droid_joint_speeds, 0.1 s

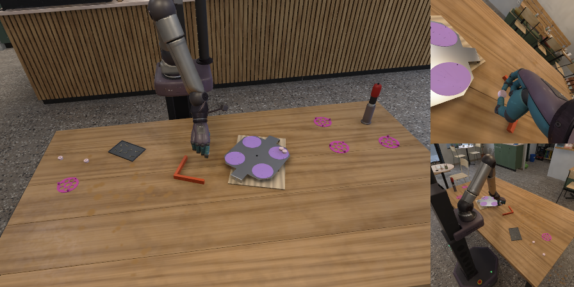R joints 1 42 20 120 50 -28 -41, 506 108 65, 0 0 -100, 100 -6 0, 7, tips 18 31 106, 18 62 108, 7 45 65, -10 42 58, -21 41 53. Torso joints 680. Base. Camera 1453 87 877, -78 5 -62, 10 99 -4

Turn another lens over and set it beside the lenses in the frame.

[-0.47, 0.12, 0.02, -0.27, 0.38, 0.00, -0.30, 0.96, 0.000, 0.000, 0.000, 0.000, 0.000, 0.000, 0.000, 0.000, 0.000, 0.000, 0.000, 0.000, 0.000, 0.000, 0.000, 0.000, 0.000, 0.000, 0.00]
